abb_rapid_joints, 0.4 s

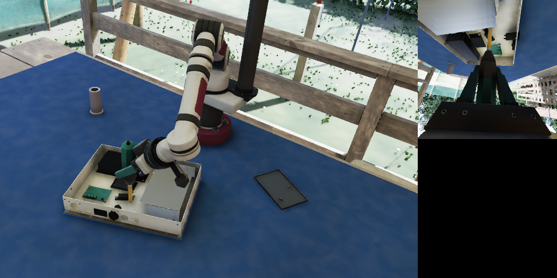R joints -24 53 72 -69 100 95, 446 36 141, -5 -71 -70, 100 2 -9, 34. Camera 969 546 768, -71 -39 -58, -54 84 9
MoveAbsJ [-24.3,52.8,72.3,-69.5,99.7,95.3], vmax, fine, tool0;
g_MoveTo 33.8;

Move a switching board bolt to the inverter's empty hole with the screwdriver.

MoveAbsJ [-23.1,45.1,84.3,-64.3,87.2,105.9], vmax, fine, tool0;
g_MoveTo 0.0;
